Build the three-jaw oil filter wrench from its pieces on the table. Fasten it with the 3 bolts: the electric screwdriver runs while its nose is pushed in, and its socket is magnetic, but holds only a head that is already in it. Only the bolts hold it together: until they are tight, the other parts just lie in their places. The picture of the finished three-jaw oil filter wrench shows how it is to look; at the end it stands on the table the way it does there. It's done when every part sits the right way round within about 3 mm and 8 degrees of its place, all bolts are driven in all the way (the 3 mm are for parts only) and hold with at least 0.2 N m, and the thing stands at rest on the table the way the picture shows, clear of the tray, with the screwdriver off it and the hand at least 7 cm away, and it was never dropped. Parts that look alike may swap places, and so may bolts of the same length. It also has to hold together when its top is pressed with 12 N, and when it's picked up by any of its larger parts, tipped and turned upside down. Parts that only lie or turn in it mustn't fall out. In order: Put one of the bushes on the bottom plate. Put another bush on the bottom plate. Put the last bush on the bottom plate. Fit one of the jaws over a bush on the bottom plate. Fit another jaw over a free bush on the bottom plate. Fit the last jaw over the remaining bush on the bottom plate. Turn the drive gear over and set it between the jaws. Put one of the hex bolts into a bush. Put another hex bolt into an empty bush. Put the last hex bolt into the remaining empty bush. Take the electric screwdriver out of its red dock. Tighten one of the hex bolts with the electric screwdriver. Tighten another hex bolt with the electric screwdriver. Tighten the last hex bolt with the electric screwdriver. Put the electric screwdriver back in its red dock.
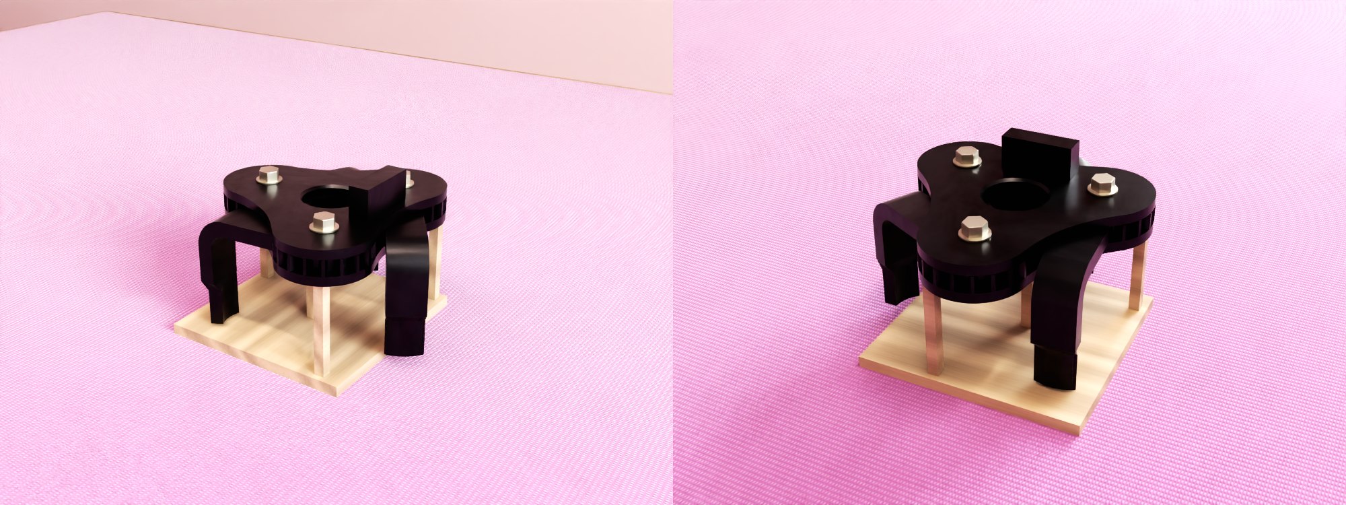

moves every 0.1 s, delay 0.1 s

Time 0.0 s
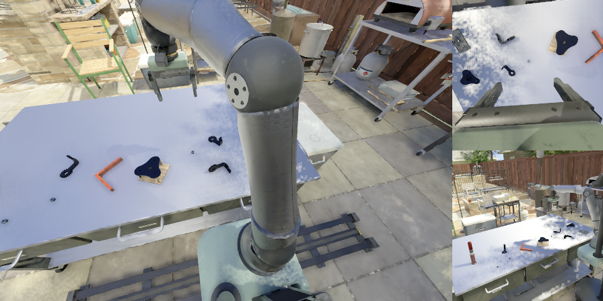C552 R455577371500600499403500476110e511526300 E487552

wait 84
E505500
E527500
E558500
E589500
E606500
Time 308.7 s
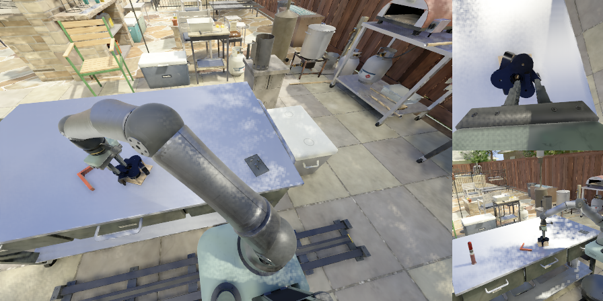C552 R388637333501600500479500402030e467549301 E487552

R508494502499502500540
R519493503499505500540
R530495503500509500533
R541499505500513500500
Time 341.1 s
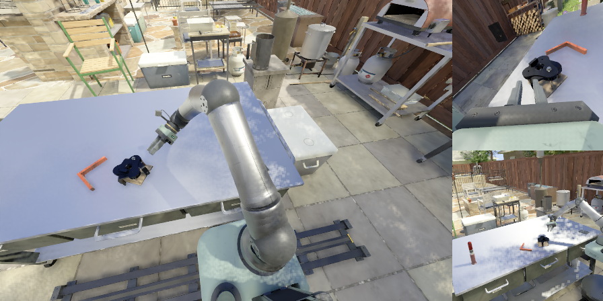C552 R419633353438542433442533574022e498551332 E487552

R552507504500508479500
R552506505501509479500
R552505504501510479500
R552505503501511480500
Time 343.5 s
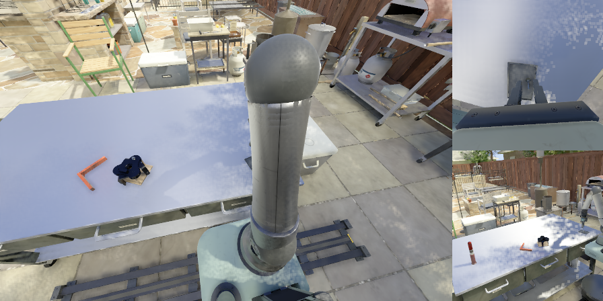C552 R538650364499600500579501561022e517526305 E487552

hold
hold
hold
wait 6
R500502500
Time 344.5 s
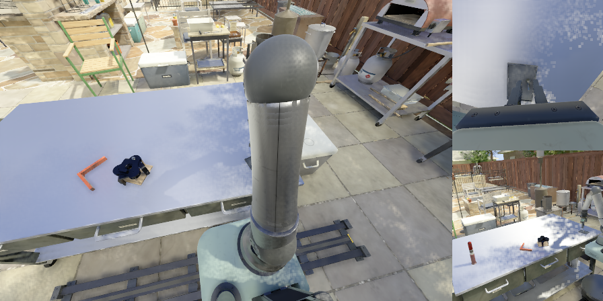C552 R538651364499600500579500561022e517526305 E487552

R500506501
R499510501
R499512500500501499500
R500514499
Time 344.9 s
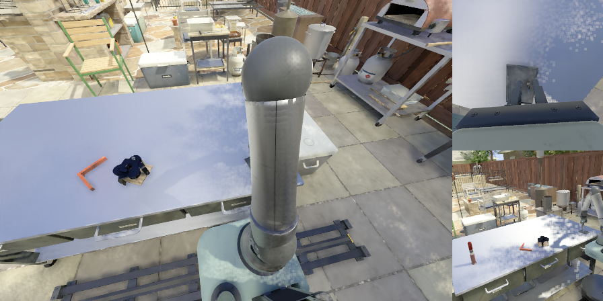C552 R538655364500600500579500561022e516528308 E487552

R500514500
R501512500
R500509500
R500505500
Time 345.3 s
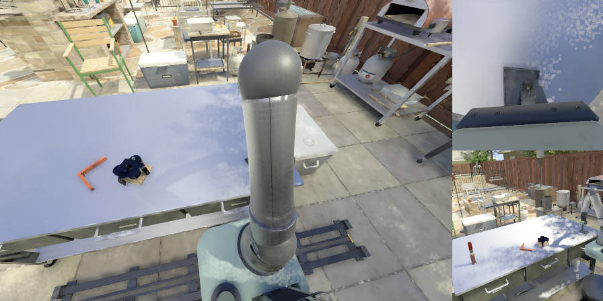C552 R538660364500600500579500561022e516530312 E487552

R500502500
hold
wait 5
R501501500
hold
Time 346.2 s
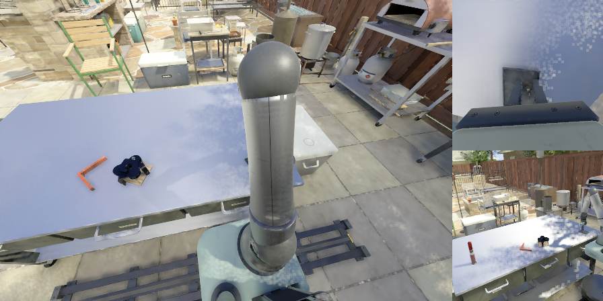C552 R538661364500600500579500561022e516530312 E487552

hold
R500500499500500500478
hold
hold
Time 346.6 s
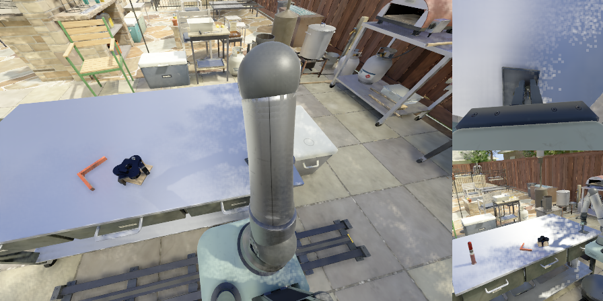C552 R538661364500600500579500561010e516530312 E487552

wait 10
R500499501
R500496501
R500492500
R499485499
R496480499499499501500
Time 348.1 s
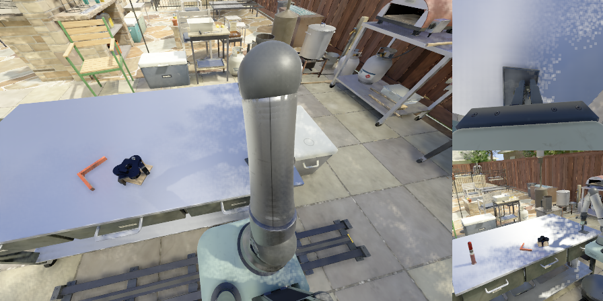C552 R538658364500600500579500561010e516529309 E487552

R486479496498497504500
R476481494498494507500
R464486492497491510500
R454491492496489512500
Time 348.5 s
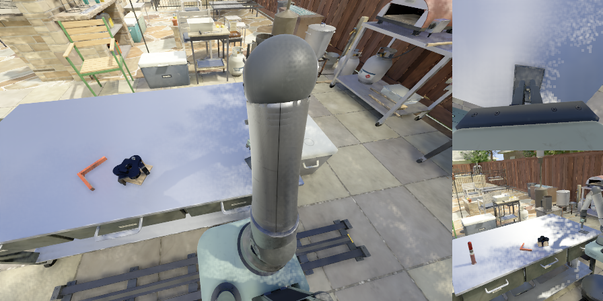C552 R530649362493600498575507566010e518525302 E487552

R450492492497487514500
R449492492498487516500
R447493492498487516500
R446494491499487516500
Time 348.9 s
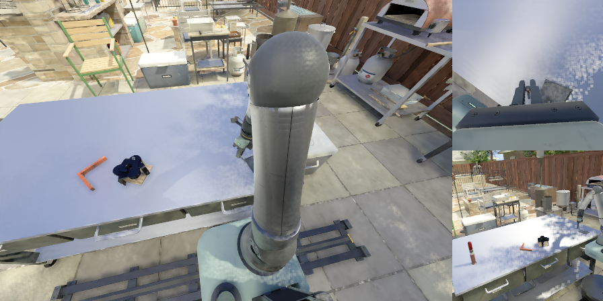C552 R508646358473596490557524578010e518525301 E487552

R447494489500488517500
R449494489500488517500
R449494490501488517500
R448493490502489517500
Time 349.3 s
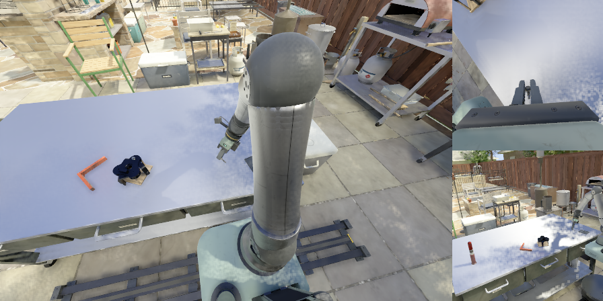C552 R484643353453587482534536587010e516525302 E487552

R448491489502490517500
R448489489503490518500
R448490491504490518500
R449491492504490518500
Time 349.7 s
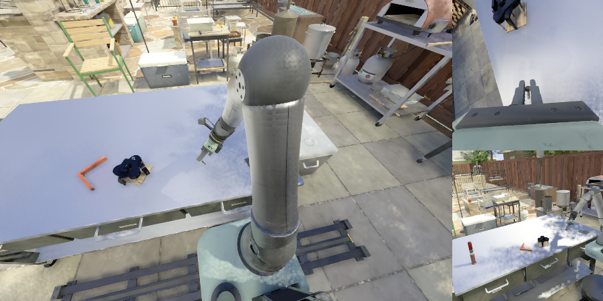C552 R461639348436573477510538592010e514527305 E487552

R448491492504491518500
R448491492505492518500
R447490489505493518500
R446490487506494518500
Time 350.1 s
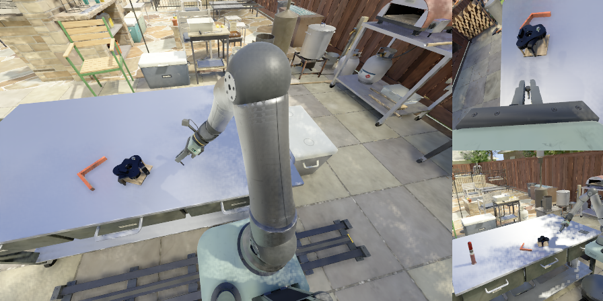C552 R439634344422556471487531594010e509531311 E487552

R447490489506494519500
R449490491506495519500
R450489492507495519500e480516515
R451489491507496518500
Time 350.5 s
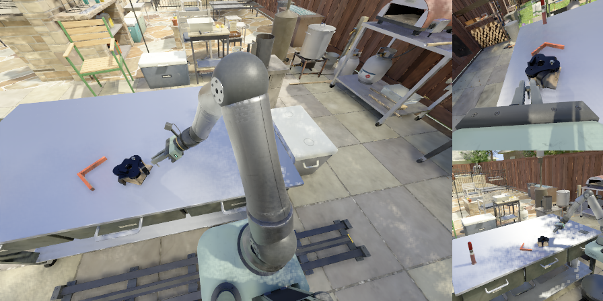C552 R415629339412535467472517594010e501537317 E487552

R456495492506498516500
R464501493505498514500
R475506495504499510500
R485510497502500506500
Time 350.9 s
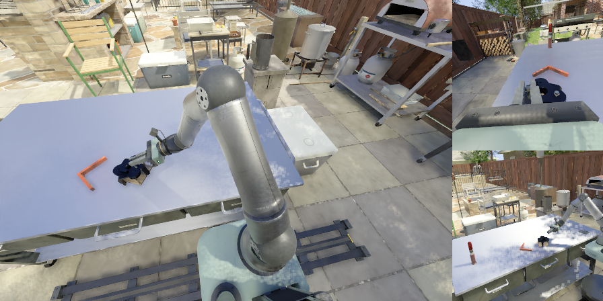C552 R398628335408518465465501594010e494545323 E487552

R494510498
R499509500
hold
hold
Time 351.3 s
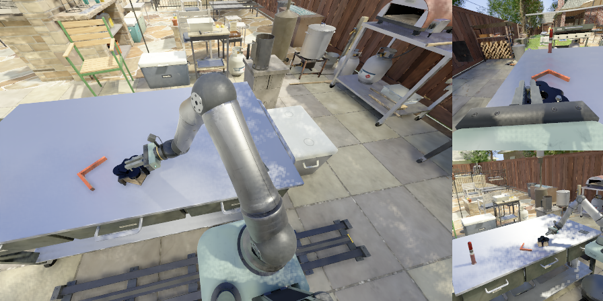C552 R395632335407515466465499594010e492548326 E487552

R500500500
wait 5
R500501500
R501503499
R501504498
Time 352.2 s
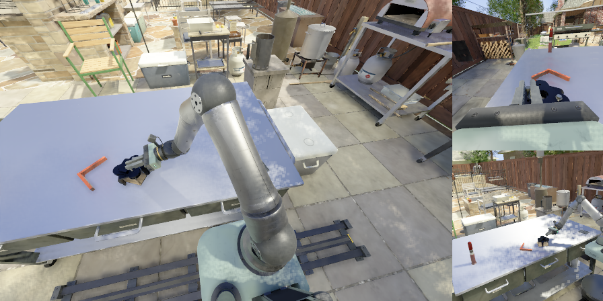C552 R395632335407515466465499594010e492548326 E487552

R501504499
R500504499
R500503500
R500502500
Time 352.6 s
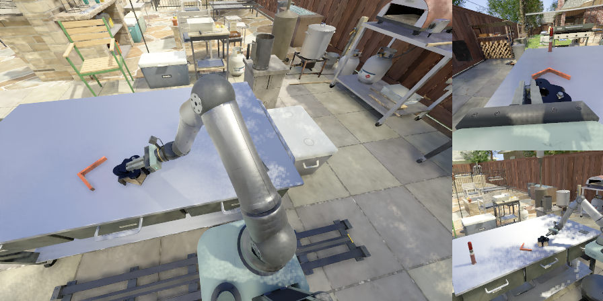C552 R396634334407515466465499594010e491549327 E487552

R500503500
R500504500
R500503500
R500503500
